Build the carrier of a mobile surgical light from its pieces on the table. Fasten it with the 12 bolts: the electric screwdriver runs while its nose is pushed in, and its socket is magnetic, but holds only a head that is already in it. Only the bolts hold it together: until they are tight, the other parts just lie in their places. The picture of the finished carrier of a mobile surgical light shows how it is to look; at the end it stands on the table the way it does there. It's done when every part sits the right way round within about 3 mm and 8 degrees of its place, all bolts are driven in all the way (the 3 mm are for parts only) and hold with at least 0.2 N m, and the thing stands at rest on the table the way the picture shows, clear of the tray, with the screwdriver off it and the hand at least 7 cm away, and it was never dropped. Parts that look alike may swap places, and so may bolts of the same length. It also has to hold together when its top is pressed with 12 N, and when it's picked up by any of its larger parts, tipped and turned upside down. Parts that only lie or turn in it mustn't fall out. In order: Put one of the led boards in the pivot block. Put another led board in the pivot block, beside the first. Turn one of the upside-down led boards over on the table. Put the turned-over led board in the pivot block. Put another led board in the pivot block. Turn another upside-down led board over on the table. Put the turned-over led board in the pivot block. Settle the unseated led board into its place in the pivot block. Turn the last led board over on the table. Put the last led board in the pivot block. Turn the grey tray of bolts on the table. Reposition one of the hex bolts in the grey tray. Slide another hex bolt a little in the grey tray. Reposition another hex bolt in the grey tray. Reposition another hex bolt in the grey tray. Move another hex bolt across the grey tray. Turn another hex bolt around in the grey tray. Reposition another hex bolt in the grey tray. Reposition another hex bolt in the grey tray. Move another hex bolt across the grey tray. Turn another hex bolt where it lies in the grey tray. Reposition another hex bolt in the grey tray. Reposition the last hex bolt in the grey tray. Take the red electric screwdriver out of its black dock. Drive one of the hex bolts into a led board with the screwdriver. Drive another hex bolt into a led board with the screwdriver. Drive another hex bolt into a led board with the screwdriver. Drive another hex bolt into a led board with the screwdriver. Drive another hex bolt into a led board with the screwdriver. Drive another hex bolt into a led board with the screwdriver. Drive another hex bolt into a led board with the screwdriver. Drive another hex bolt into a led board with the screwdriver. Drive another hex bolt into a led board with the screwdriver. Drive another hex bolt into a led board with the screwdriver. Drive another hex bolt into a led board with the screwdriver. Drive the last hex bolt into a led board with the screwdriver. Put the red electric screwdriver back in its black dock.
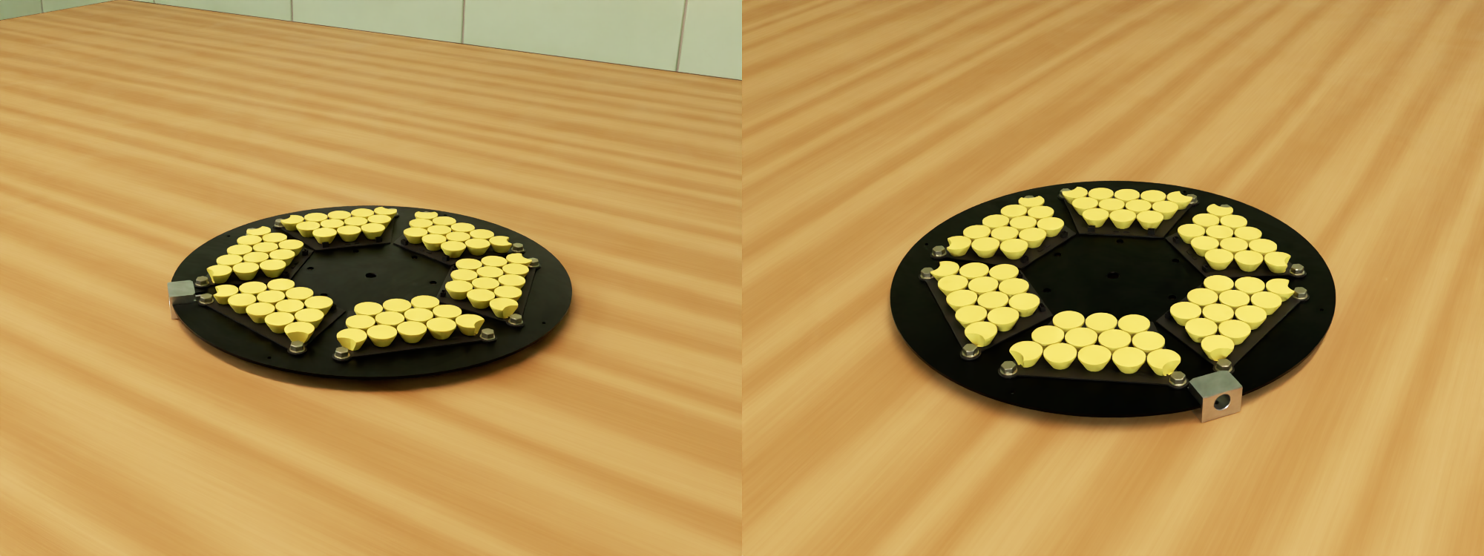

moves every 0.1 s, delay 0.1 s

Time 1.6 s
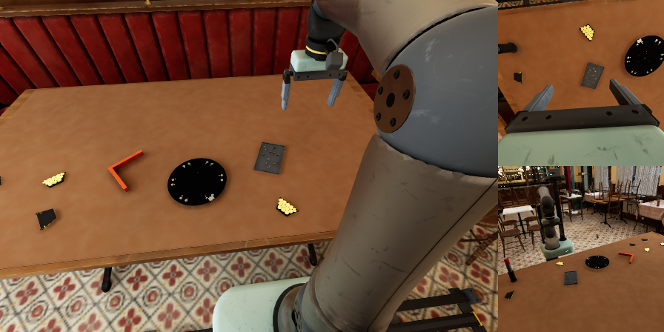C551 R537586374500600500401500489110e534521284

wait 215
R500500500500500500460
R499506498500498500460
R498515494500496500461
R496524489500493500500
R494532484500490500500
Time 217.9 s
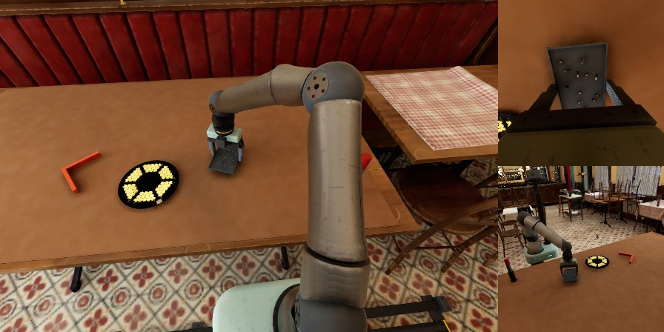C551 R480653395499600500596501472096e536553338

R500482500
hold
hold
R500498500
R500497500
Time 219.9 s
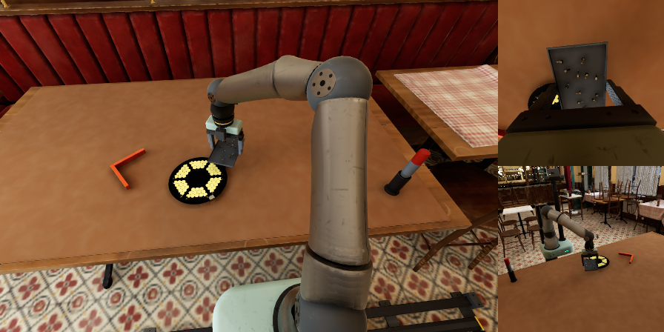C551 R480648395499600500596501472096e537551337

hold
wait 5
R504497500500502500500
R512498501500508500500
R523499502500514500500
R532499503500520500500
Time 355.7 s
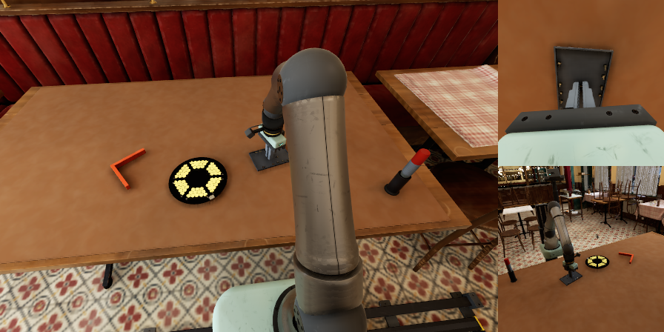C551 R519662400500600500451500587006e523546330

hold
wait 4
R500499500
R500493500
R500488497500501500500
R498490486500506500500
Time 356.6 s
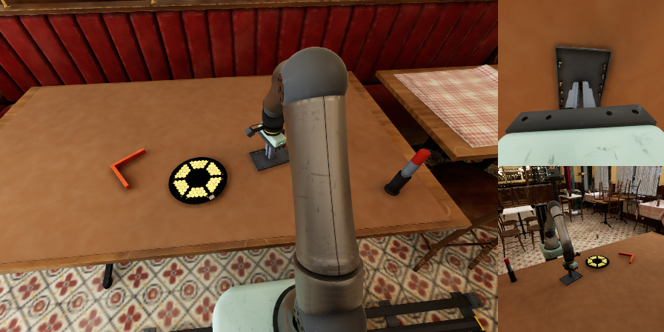C551 R519659399500600500452500588006e523544329

R496495476500510500500
R496500475500510500500
R497505480500508500500
R498508489
R499508496499501500500
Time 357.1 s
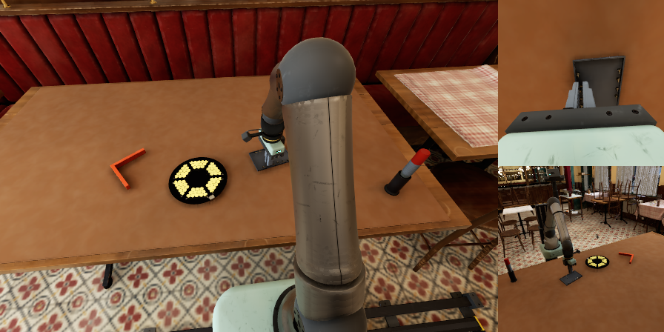C551 R518660389500600500465500594006e521539323

R500506500
R500502500500500500514
R500500500501500500504
hold
hold
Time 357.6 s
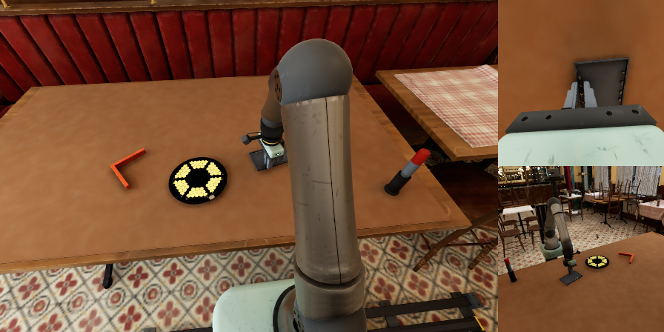C551 R518661389500600500465500594010e521540323

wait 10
R500499500
R500493499
R502488502500503500500
R508486509500512500500
R514488516499520500500
R517490519500524500500
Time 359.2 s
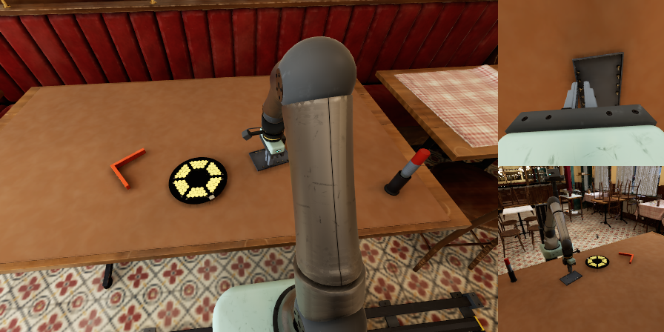C551 R520656391500600500477500597010e521539322

R518492519500524500500
R515494515500520500500
R510497511500514500500
R505498505
hold
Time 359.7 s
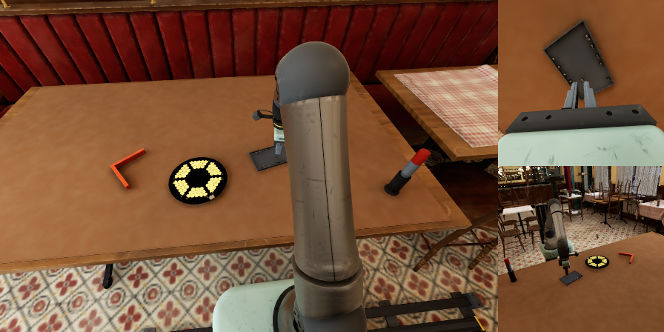C551 R528653399500600499513501599010e521542326

hold
hold
hold
R500500500500501500500
hold
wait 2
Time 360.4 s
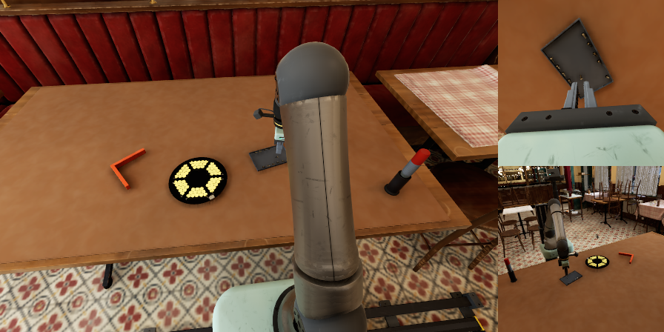C551 R528653399500600499514501599010e521542326

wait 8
R500502500
R499508501
R499513501500501500500
R500516501500502500500
R500516500500502500500
R499514500
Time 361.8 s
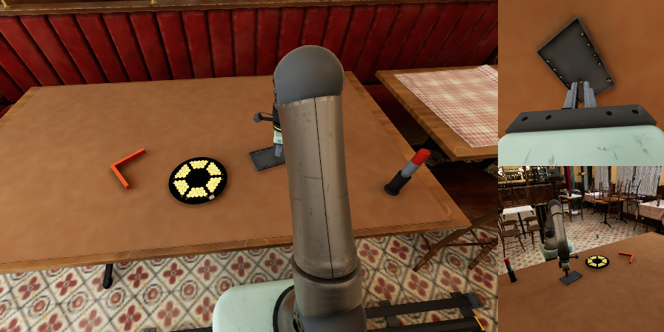C551 R528659400500600499516501599010e520545329

R499510500
hold
R500501500
R500500500500500500497
R500500500500500500509
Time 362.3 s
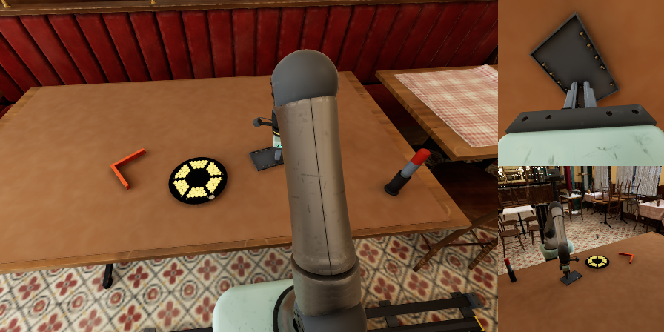C551 R527662400500600499516501599010e520546330

hold
R500500500500500500497
hold
hold
hold
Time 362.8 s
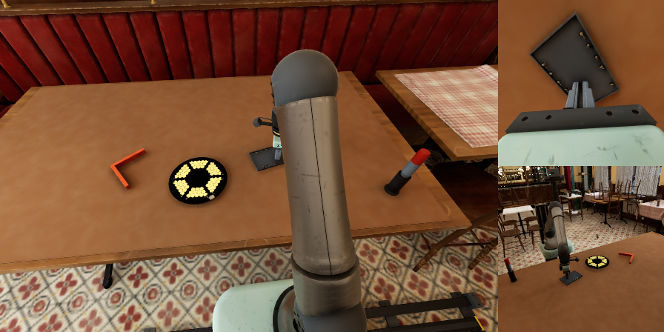C551 R527662400500600499516501599006e520546330

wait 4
R500494500500498500500
R500487501500494500500
R500488502500484500500
R499494503500473500500
R499499504500468500500
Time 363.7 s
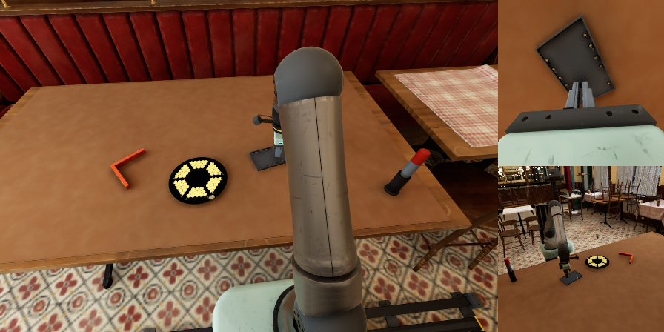C551 R527658400500600499498501600006e522544329

R499500504500466500500
R499500504500466500500
R499499504500466500500
R499500504500466500500
R499500504500466500500
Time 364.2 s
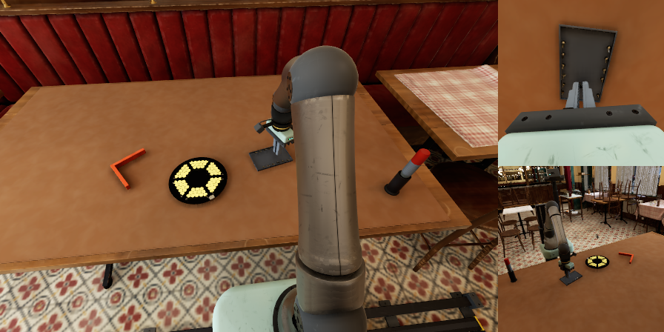C551 R526658402500600500437501578006e528545330

R499500504500466500500
R499500504500466500500
R499500505500466500500
R499500505500466500500
R500501504500466500500
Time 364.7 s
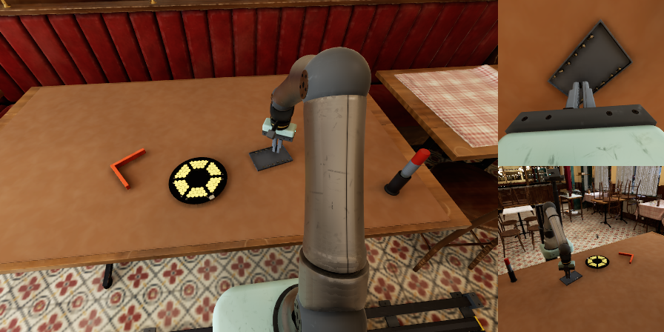C551 R526658405501600500403501522006e534546332

R500501504500466500500
R499500504500466500500
R499500504500466500500
R500500504500466500500
R500500504500466500500
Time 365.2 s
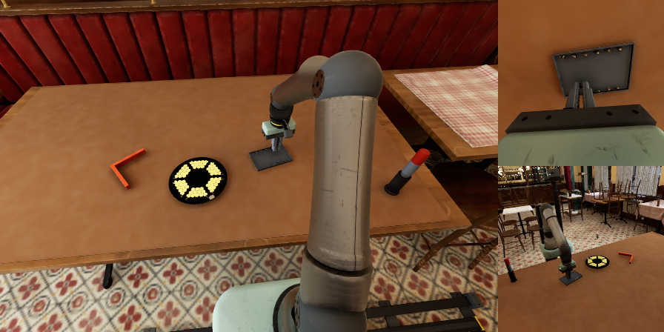C551 R526658407501600501409501458006e539548334

R499500504500465500500
R499501504500466500500
R499501504500466500500
R499500503500466500500
R499500504500466500500
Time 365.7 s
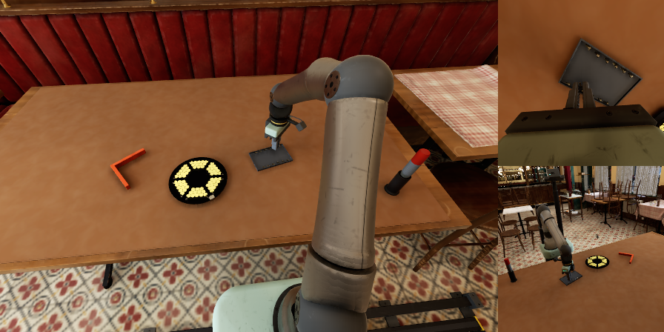C551 R525658408500600501455501411006e545551335

R499500504500466500500
R499500504500466500500
R499500504500466500500e514508504
R500501504500467500500
R500501504500469500500
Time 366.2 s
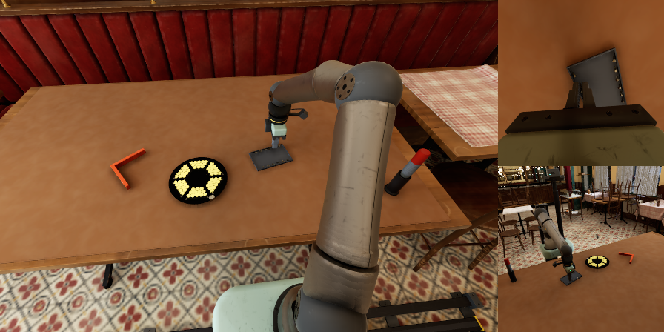C551 R525658411500600501520501402006e552555337

R499505503500478500500
R500509501500489500500
R500508500
R499504500500499500504
hold
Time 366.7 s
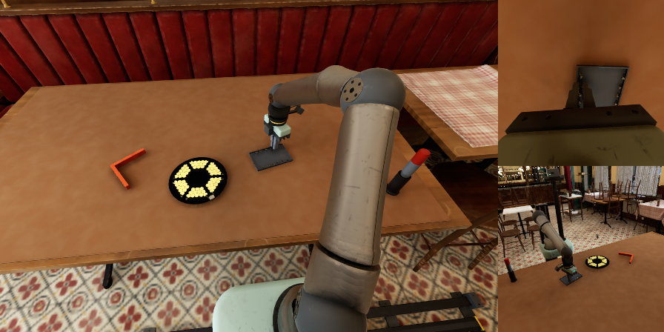C551 R525661412500600500546501411007e553557339

hold
hold
hold
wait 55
R501495500
R501486500
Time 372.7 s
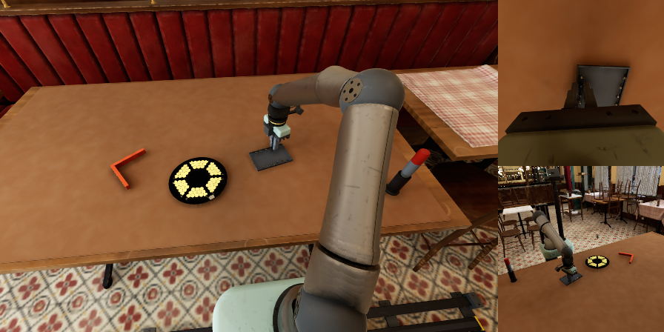C551 R525660412500600500546501411010e553557339

R507479496500504500540
R517475489500511500540
R528473485500516500533
R534473483500519500500
R537474482500522500500
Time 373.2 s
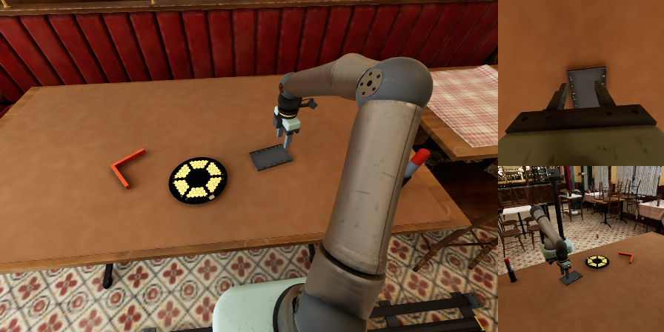C551 R536647406500600501525501403052e557547328

R538474481499522500500
R538473481499522500500
R538473480500522500500
R537473480500522500500
R536472482499522500500
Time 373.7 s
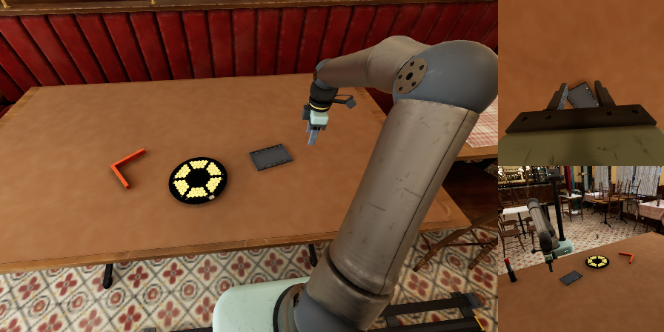C551 R557632395500600501482501402052e559536313

R537472482499522500500
R538473481500522500500
R538474481500522500500
R537474481500522500500
R538475482500522500500
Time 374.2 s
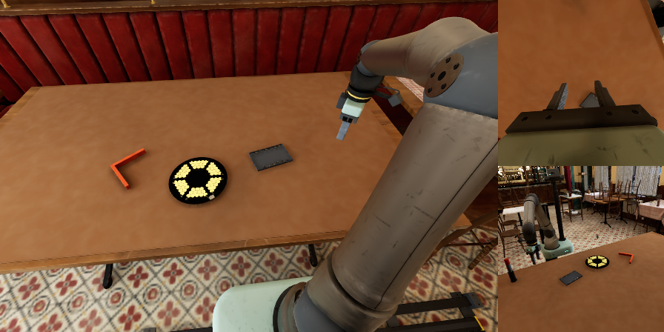C551 R578617385500600501443501418052e559530301

R539474481499521500500
R540477481499521500500
R542484480500521500500
R543491478500521500500
R543496478500520500500
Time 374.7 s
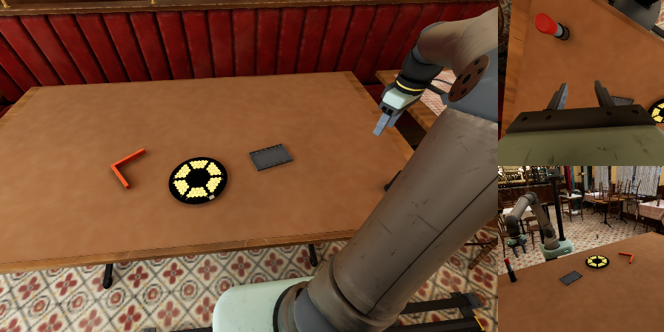C551 R601606374500600501414500448052e561528295

R543501478500518500500
R543504477499517500500
R538504480499515500500
R529503486500511499500
R518502492500507499500
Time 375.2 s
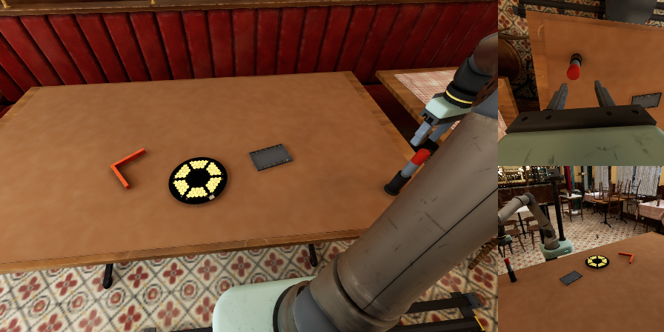C551 R622607363500600500403500476052e567530294

R507500496e505501497
hold
hold
hold
hold
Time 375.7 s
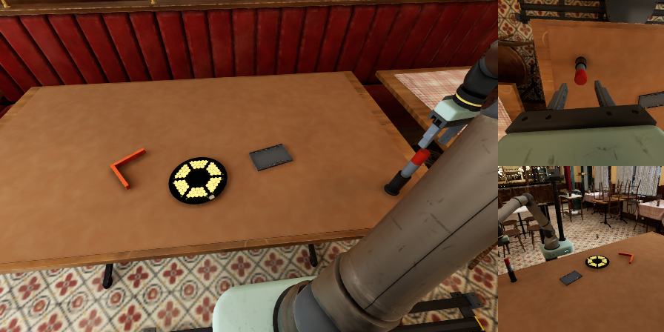C551 R624607362501600500402501478052e568530294

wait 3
R500502500
R500508500
R500515500
R501522500
R500528500
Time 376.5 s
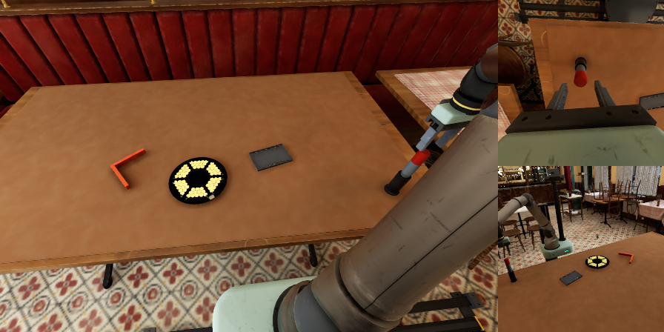C551 R624612362501600500402501478052e569531295

R500531500
R499532500
R500531500
R500528500
R500521500
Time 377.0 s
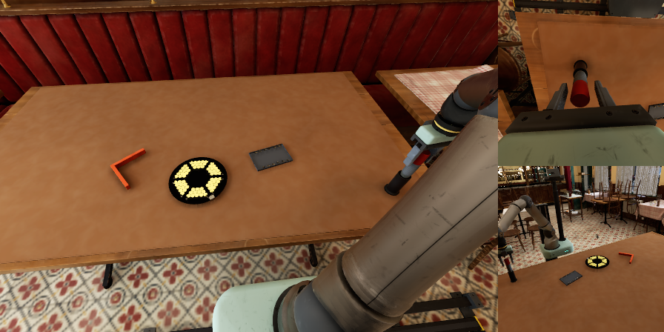C551 R624629362500600500402500478052e573534298

R500514501
R500510500
R500508499
hold
R500502500
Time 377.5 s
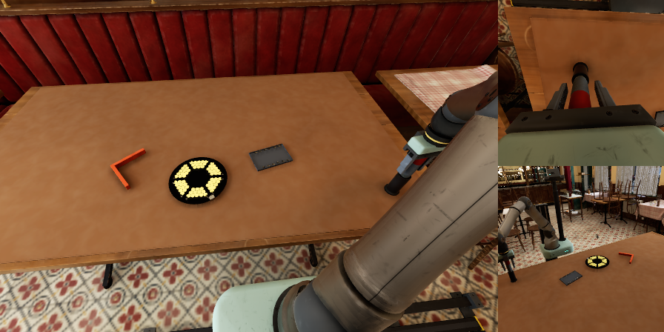C551 R624636362501600500402501478052e574535300

R500502500500500500460
R500502500500500501460
R500502500500500501460
hold
R499502500500500500500
hold
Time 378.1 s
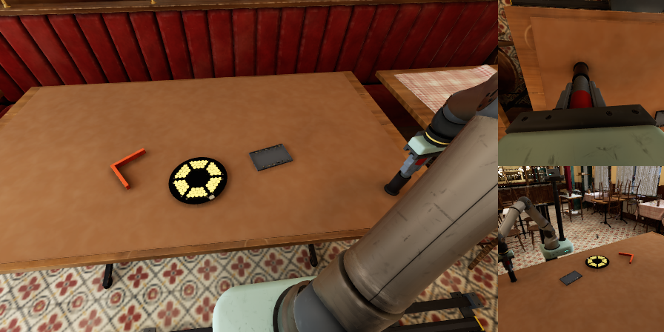C551 R624636362501600501402501478030e575535300

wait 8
R499501500
R499494500
R499484499
R500473499
R501467499
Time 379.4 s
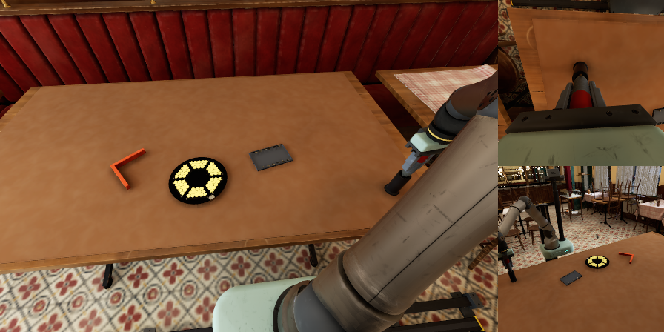C551 R624630362500600501402500478030e573534298

R500465500
R500466500
R500467501
R500467501
R500471501
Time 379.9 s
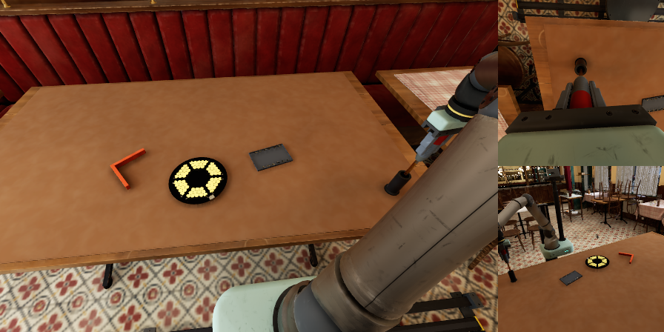C551 R624611362500600501402500478030e568531294

R500478500
R500488500
hold
hold
hold
hold
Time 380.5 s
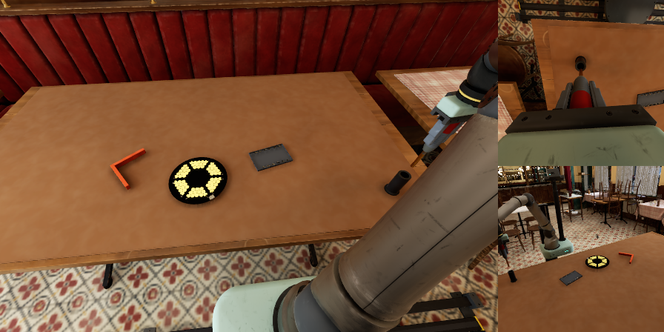C551 R624605362500600500402500478030e567530294

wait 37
R498500501499499500500
R490502506497494499500
R479504514494488498500
R467507520491483496500
R460510524489479495500
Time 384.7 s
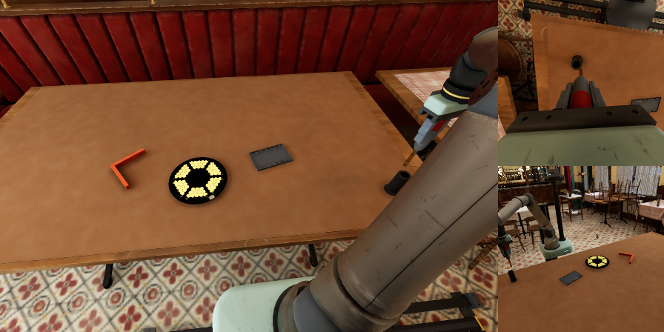C551 R615607368504600492407501462030e565531298

R456511523488478494500
R456511522489478494500
R455510521491478493500
R455511519492478492500e486503515
R454511518492479491500
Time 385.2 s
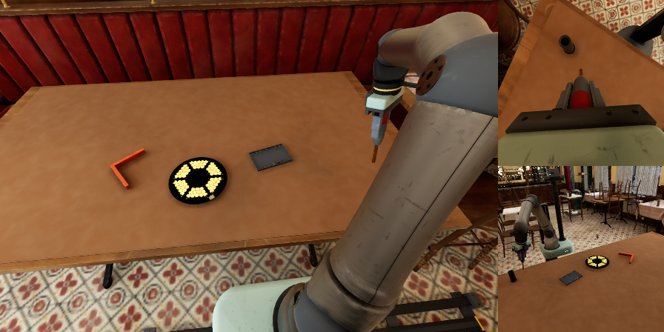C551 R590614379524595478432501427030e558533308

R454511517493479491500
R454512515494479490500
R455513511494479489500
R455514509495479489500
R455514508496479490500
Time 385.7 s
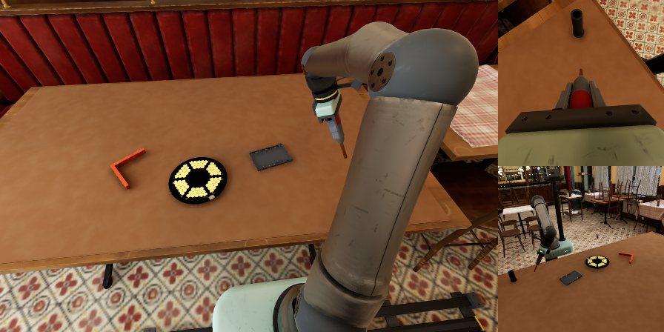C551 R565621386551584483467501406030e546535316

R457514506498480490500
R460514504499480489500
R462513502499480489500
R463513501499481489500e482505508
R465513499501482489500
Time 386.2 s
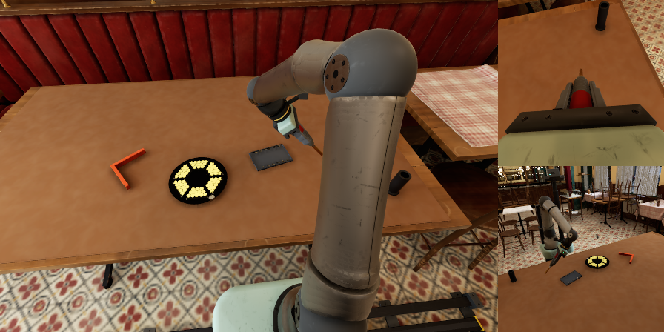C551 R543629388570571504505501400030e534536320

R467514499502482490500
R468514499502481490500
R470514499502482490500
R471514498503482491500
R473515498504482491500
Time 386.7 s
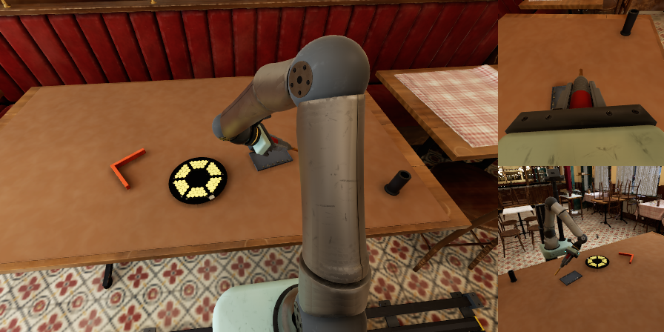C551 R525637388576556534540501408030e523539323

R475514498505483492500
R476514498505483492500
R478514497506483492500
R480515497506484493500
R484514499505487494500e487513511
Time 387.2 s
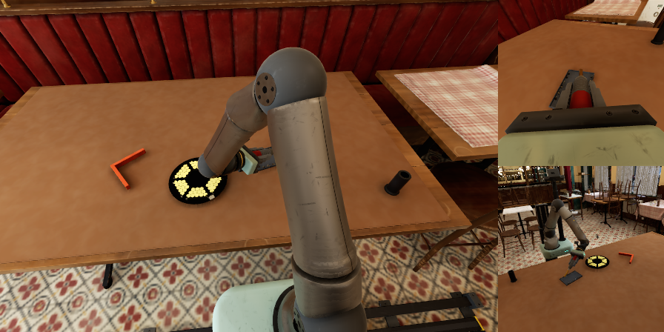C551 R513646386567539563568502427030e512545327

R489513499503491496500
R495508499502495498500
hold
hold
hold
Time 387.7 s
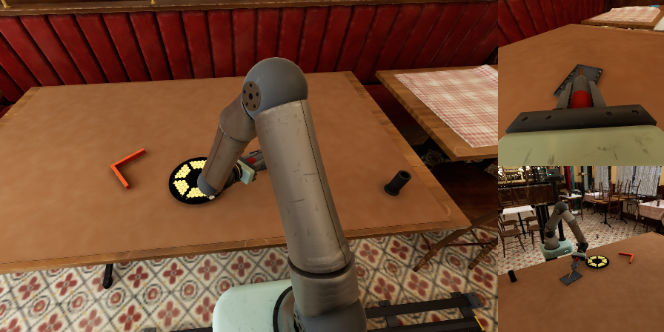C551 R510650386563534570574501433030e510549330

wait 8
R500500501
R501500506
R502500510
R503501514
R503503515
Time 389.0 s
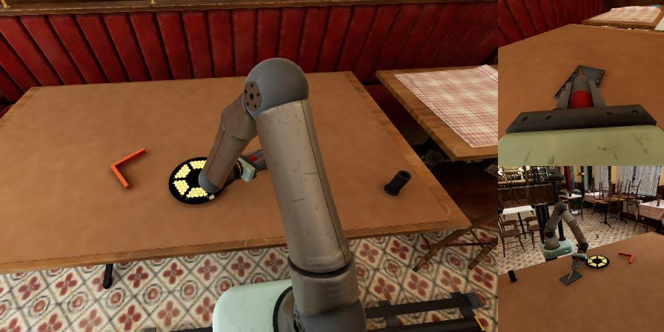C551 R511650390563534570574501433030e510550331

R502506511
R501506506
R503503503
R506501502
R507500503
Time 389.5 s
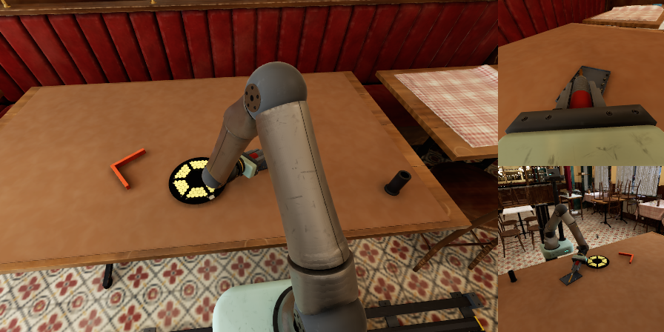C551 R512652394563534570574501433030e511552333

R505499505500501500500
R499499505500504500500
R493501504500508500500
R490501506500509499500
R493502507500508499500
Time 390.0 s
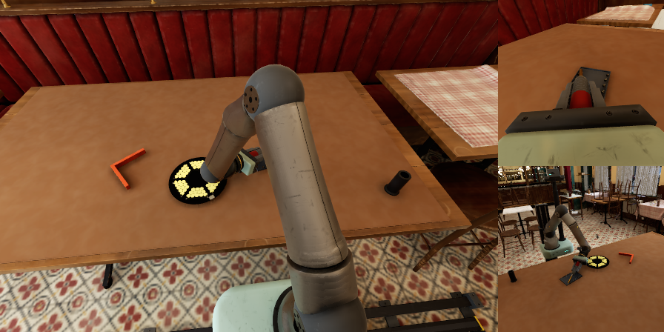C551 R511653397569534563567501426030e509555335

R497501504
R500500501500501501500
R503500501
R505501503
R505502503
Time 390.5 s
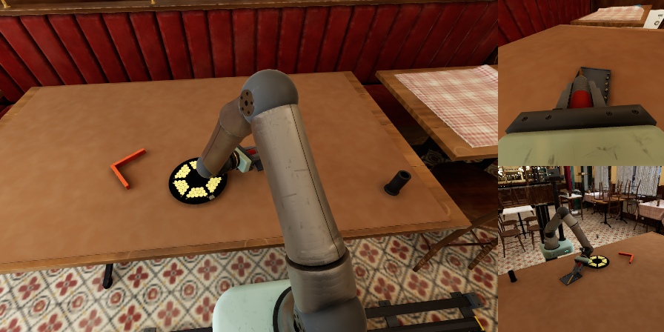C551 R512653399572534560564501423030e508557337

R504502504
R504503504
R504504505
hold
hold
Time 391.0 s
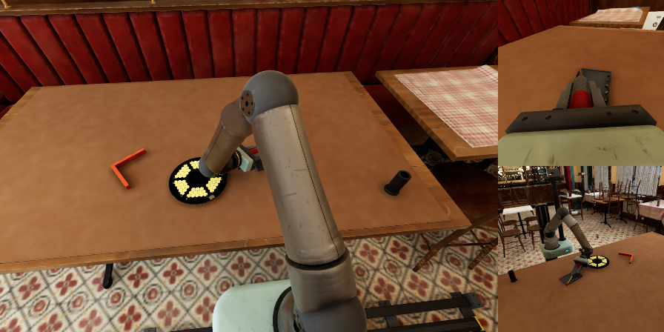C551 R513653400573533560563501422030e508558338

hold
hold
hold
R502501502
R499499500
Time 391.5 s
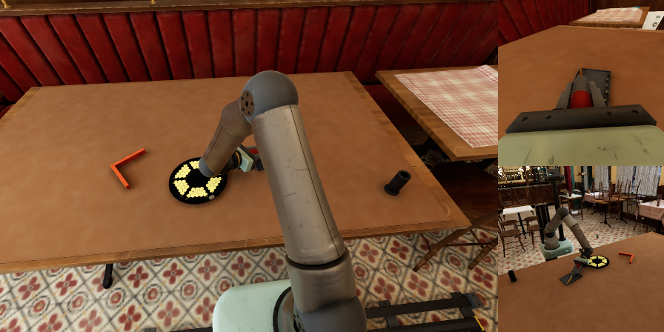C551 R513654400573534560563501423030e509557337

R497497497
R495494495
R494492492
R491490488
R488490485e497494494
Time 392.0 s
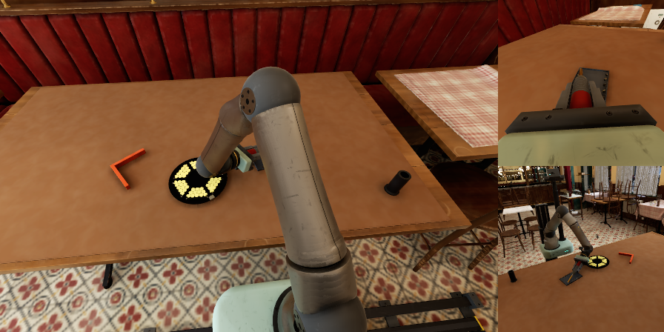C551 R510650396572535560564501423030e508554334

R487493483
R490496486
R493498492
hold
hold
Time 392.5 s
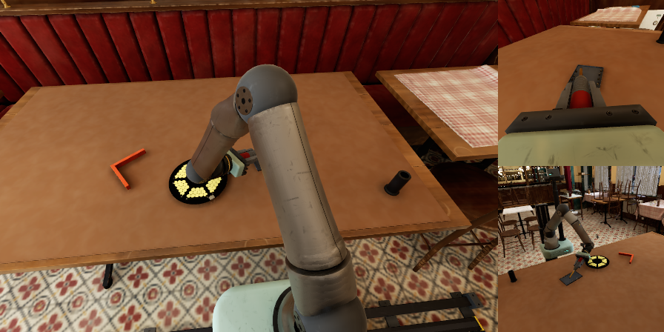C551 R505649390572535560564501423030e507552332

hold
hold
hold
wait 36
R500498500
R500490500
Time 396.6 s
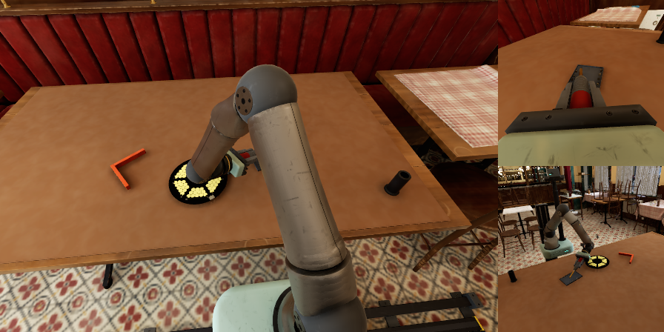C551 R505649390572535560564501423030e507552332

R497482500499500500500
R484477500496502505500
R471476499492504510500
R463479498490504513500
R461484499490504514500
